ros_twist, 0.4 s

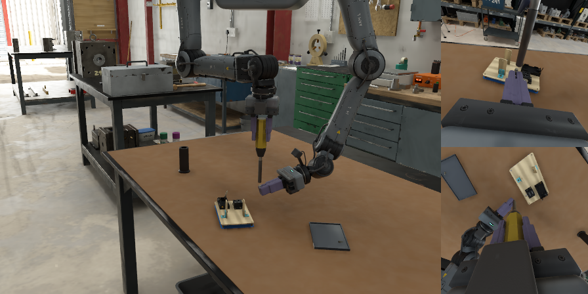R 236 81 258, 0 0 -100, 12 -99 0, 32. L 228 92 80, 59 -76 -27, -79 -61 0, 2. Base. Camera 1417 395 594, -89 -34 -29, -36 93 1

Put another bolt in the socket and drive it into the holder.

right_twist: {linear: {x: 0.004, y: 0.004, z: -0.021}, angular: {x: 0.00, y: 0.00, z: 0.00}}
right_gripper: {position: 0.000}
left_twist: {linear: {x: 0.000, y: 0.000, z: 0.000}, angular: {x: 0.00, y: 0.00, z: 0.00}}
left_gripper: {position: 0.000}
cmd_vel: {linear: {x: 0.000, y: 0.000}, angular: {z: 0.000}}
